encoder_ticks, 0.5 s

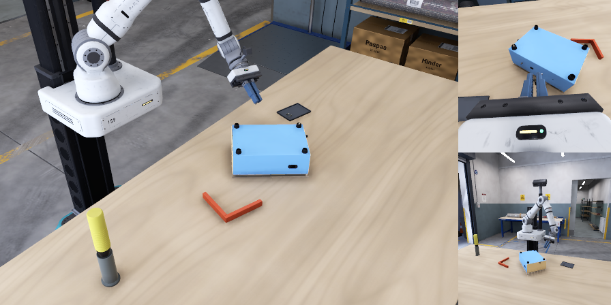R joints -62 43 115 -86 54 -34, 462 365 152, 79 -24 -57, -22 -97 10, 6. Torso joints 532. Base. Camera 1318 -759 978, -53 60 -60, 75 66 0
1348,2539,3356,1072,2658,1657,6,532,0,0,2048

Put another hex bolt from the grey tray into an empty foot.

1356,2590,3448,997,2871,1931,0,532,0,0,2048
